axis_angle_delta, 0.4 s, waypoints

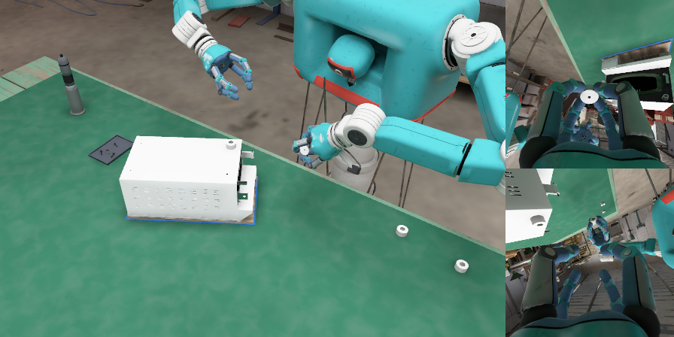R 381 -127 248, 0 91 -41, -38 38 85, 46, tips 0 -29 123, 29 0 123, 0 30 123, -29 0 123. L 357 70 150, -1 -70 -71, 56 58 -58, 21, tips 0 17 122, 17 0 122, 0 -18 123, -17 0 122. Base. Camera 1041 612 848, -52 -55 -66, -73 69 0

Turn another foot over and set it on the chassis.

right position: 0.5 6.7 1.9; rotation: 0.99 -0.10 0.01 21.6; gripper: 4.6; thumb: 0.0 0.0 0.0; index: -0.1 0.0 0.0; middle: 0.0 -0.1 0.0; ring: 0.1 0.0 0.0
left position: 1.3 -3.0 5.1; rotation: -0.63 0.62 0.46 30.2; gripper: 0.6; thumb: 0.0 -0.8 -0.3; index: -1.1 0.0 -0.5; middle: 0.0 1.2 -0.5; ring: 1.1 0.0 -0.5
base: 0.0 0.0 0.0
